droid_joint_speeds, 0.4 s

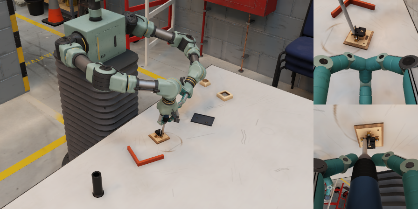R joints 94 20 -103 66 -93 100 -24, 549 -92 144, -27 21 -94, -81 -58 10, 24, tips 0 -21 145, 17 8 144, -17 10 145. L joints 58 47 -75 96 -70 53 -143, 484 67 103, 0 -88 -47, -86 -24 45, 0, tips 0 6 132, 6 -3 132, -5 -3 132. Torso joints 331. Base. Camera 1404 -1257 1204, -51 65 -56, 78 62 2

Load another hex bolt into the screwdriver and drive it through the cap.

[0.00, 0.00, 0.00, 0.00, 0.00, 0.00, 0.00, 0.94, 0.000, -0.002, -0.002, 0.000, 0.000, 0.000, 0.000, 0.000, 0.000, 0.00, 0.00, 0.00, 0.00, 0.00, 0.00, 0.00, 0.94, 0.000, 0.000, 0.000, 0.000, 0.000, 0.000, 0.000, 0.000, 0.000, 0.000, 0.000, 0.000, 0.000]
